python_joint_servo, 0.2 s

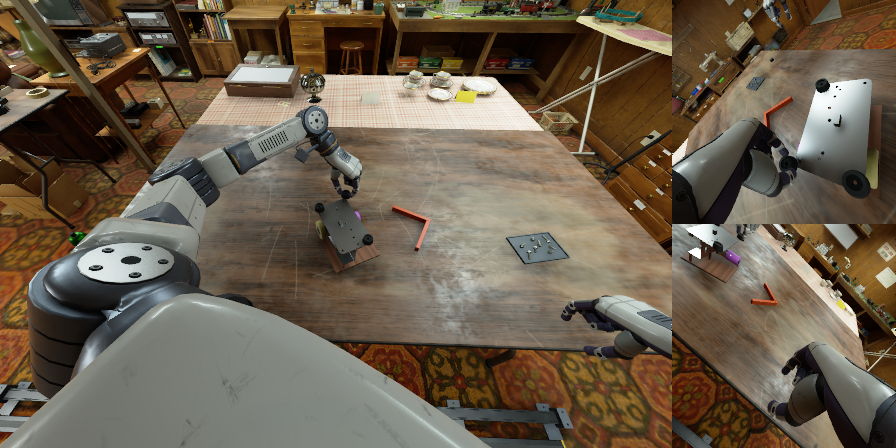R joints 20 77 -28 123 77 -54 -2, 451 -292 152, 0 0 -100, 77 64 0, 28, tips 15 17 125, 15 76 125, 6 43 74, -10 40 66, -21 39 60. L joints 51 53 -48 82 98 -76 -60, 561 288 123, 0 0 -100, -21 98 0, 9, tips 15 -30 124, 15 -64 125, 7 -44 67, -10 -42 60, -21 -41 54. Torso joints 681. Base. Head 32 52. Camera 113 40 625, 52 33 -79, 53 -85 0
right.servo_j([0.355, 1.339, -0.484, 2.145, 1.351, -0.943, -0.040])
right.gripper.move(0.028)
right.move_thumb(0.015, 0.017, 0.125)
right.move_index(0.015, 0.076, 0.125)
right.move_middle(0.006, 0.043, 0.074)
right.move_ring(-0.010, 0.040, 0.066)
right.move_little(-0.021, 0.039, 0.060)
left.servo_j([0.892, 0.920, -0.841, 1.438, 1.717, -1.326, -1.054])
left.gripper.move(0.009)
left.move_thumb(0.015, -0.030, 0.124)
left.move_index(0.015, -0.064, 0.125)
left.move_middle(0.007, -0.044, 0.067)
left.move_ring(-0.010, -0.042, 0.060)
left.move_little(-0.021, -0.041, 0.054)
torso.move(0.681)
base.move(0.000, 0.000, 0.000)
head.move(0.564, 0.912)

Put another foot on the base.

right.move_middle(0.007, 0.043, 0.073)
left.servo_j([0.871, 0.941, -0.837, 1.481, 1.719, -1.311, -1.037])
left.gripper.move(0.000)
left.move_thumb(0.016, -0.043, 0.121)
left.move_index(0.017, -0.051, 0.121)
left.move_middle(0.007, -0.044, 0.064)
left.move_ring(-0.010, -0.043, 0.057)
left.move_little(-0.021, -0.042, 0.052)
